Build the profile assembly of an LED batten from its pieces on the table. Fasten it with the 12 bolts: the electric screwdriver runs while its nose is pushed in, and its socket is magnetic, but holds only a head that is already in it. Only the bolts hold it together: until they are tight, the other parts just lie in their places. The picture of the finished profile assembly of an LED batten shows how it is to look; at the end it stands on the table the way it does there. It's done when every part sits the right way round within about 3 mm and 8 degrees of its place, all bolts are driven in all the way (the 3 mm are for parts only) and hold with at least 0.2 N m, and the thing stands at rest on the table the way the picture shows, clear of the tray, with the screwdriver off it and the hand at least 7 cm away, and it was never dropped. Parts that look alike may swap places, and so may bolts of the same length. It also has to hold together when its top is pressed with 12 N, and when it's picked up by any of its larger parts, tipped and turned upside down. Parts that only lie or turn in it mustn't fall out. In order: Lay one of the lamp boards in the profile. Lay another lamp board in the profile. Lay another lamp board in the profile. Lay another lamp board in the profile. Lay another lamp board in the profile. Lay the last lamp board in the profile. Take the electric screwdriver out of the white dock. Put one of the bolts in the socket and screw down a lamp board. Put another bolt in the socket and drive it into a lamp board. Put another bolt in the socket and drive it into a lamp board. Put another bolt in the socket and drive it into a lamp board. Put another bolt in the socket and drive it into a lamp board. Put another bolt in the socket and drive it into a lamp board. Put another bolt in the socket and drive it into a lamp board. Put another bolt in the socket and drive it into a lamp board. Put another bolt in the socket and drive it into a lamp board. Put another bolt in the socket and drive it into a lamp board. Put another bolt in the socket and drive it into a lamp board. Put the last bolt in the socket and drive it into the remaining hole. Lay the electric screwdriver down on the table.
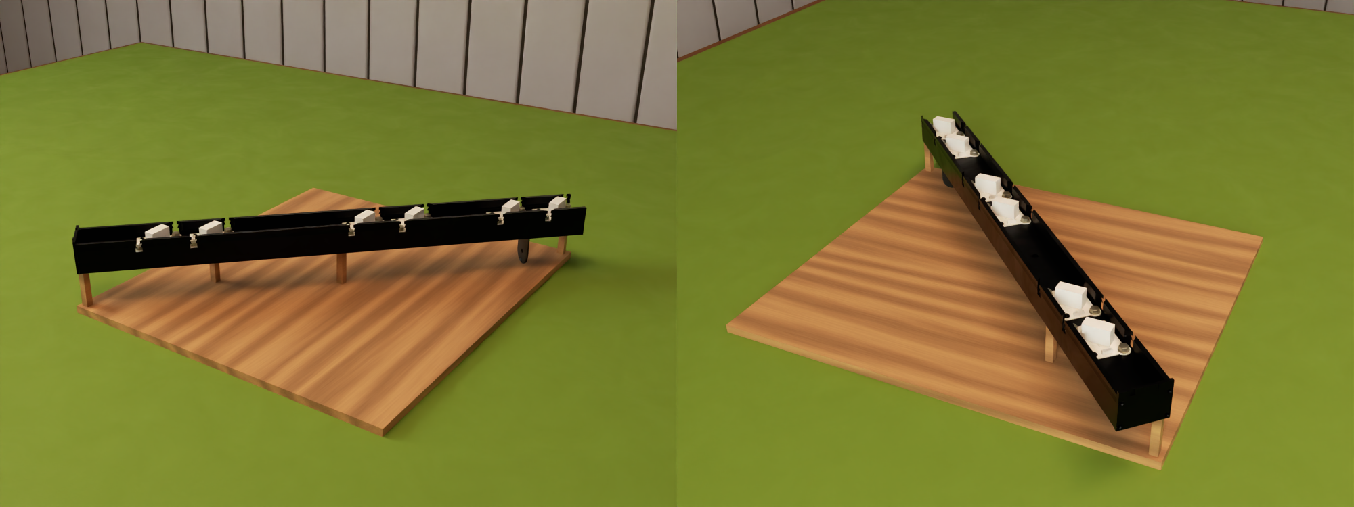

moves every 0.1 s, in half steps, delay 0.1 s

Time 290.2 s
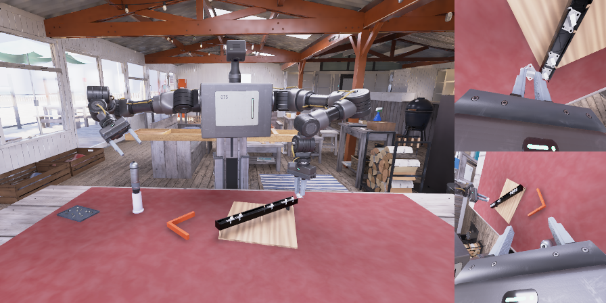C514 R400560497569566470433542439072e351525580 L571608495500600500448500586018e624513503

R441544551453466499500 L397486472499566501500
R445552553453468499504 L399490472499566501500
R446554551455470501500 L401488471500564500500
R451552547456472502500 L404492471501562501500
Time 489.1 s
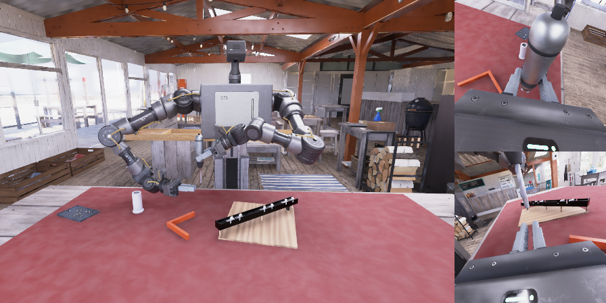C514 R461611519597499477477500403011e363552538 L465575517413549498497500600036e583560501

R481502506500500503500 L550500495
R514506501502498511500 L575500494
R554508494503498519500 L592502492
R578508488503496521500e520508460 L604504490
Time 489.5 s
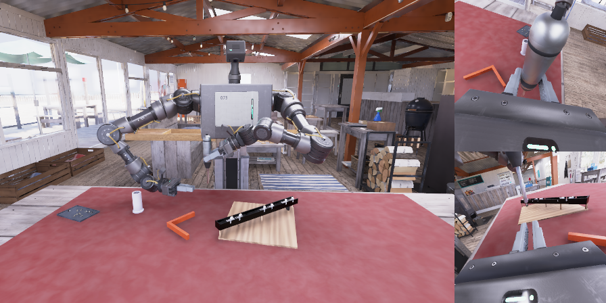C514 R463612519597506477477500403011e362551538 L479575515413549497497500600036e598560503

R587508486503496521500 L608506488
R587508486503496521500 L607504490
R588510487505498523500 L607504490
R587512489505498523500 L607504490
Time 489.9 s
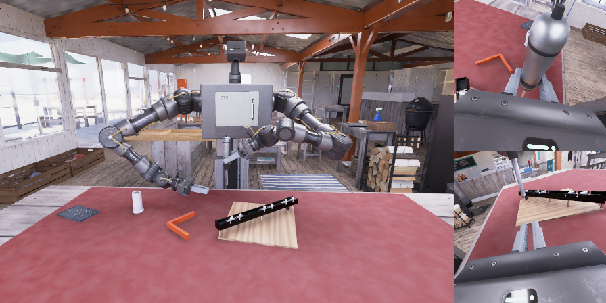C514 R481614516596521480480499402011e368555528 L500576513413549498497500600036e621558513

R588512487505498523500e554530440 L612506490
R588512487505496523500 L612506490
R588510487503496521500 L608506491
R587510489505498520500 L605506491e585460582
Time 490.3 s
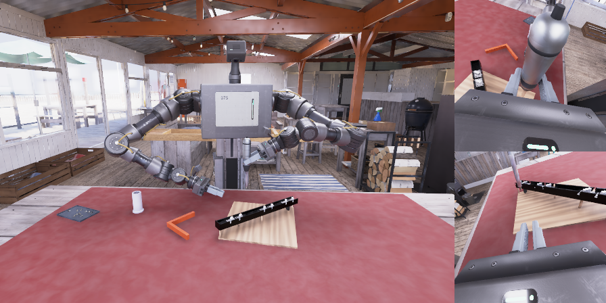C514 R499616513592535483482499402011e380561516 L522577511413549498497500600036e642553529

R586510487505498520500 L604506492
R586508487505498523500e593512427 L605504491
R588508487505498523500 L608506488
R587512489503498521500 L611506488
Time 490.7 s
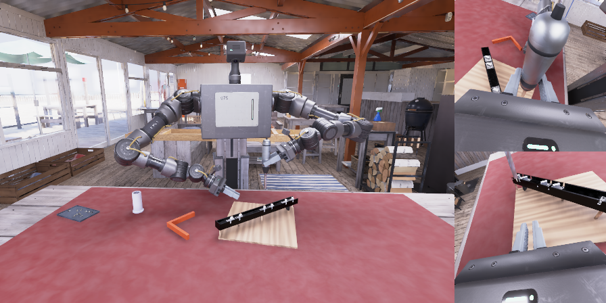C514 R516618511586549486484500401011e398565502 L543579509413549498497500600036e656544546

R580516490502496520500 L608506488
R570522491503498516500 L601504489
R556528493502498511500e578500467 L588506490
R538530495 L571510492
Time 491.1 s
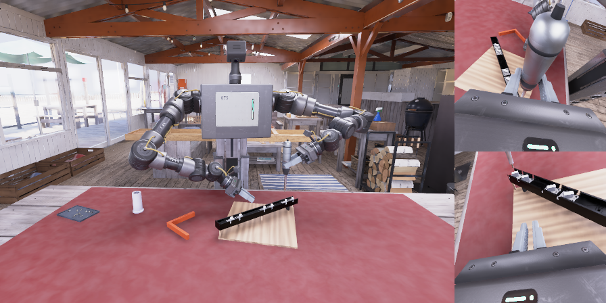C514 R531623509580558488485500401011e416565493 L563580507413548498497500600036e663537559

R527524497 L548516494
R516520499 L524520497
R510514499 L507518499
L499510501
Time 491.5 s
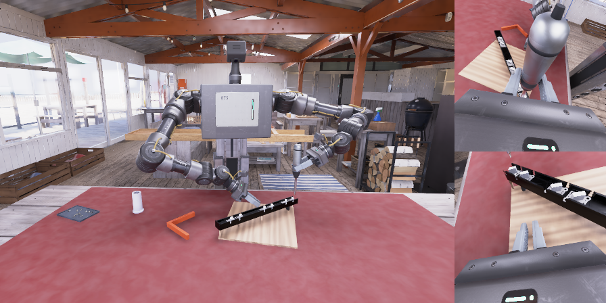C514 R535627508580559488486500401011e421567493 L570584506413548498497500600036e664536562

hold
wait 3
R500500500
hold
L500498500
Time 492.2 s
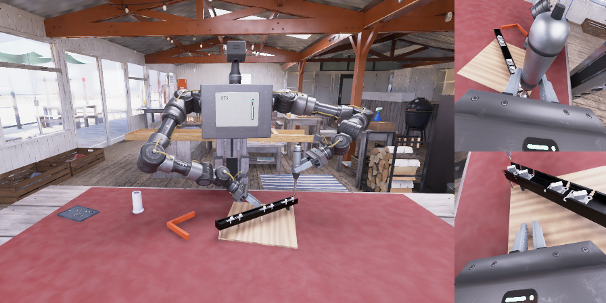C514 R535627508580559488486500401011e422567493 L570584506413549498497500600036e664536562

hold
hold
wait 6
R500502500
R500504500
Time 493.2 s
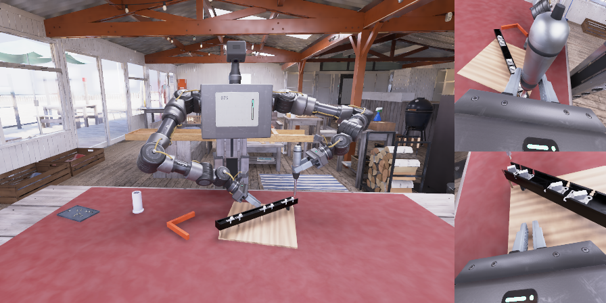C514 R535627508580559488486500401011e422568493 L570584506413549498497500600036e664536562

R500506500
R500506503
R500506503
R499506501
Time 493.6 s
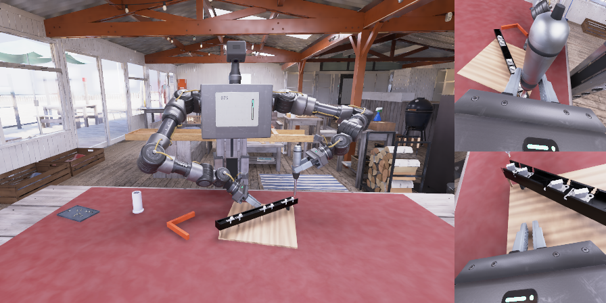C514 R535629508580559488486500401011e422568493 L570584506413549498497500600036e664536562

R500508500
R500508500
hold
R497508500
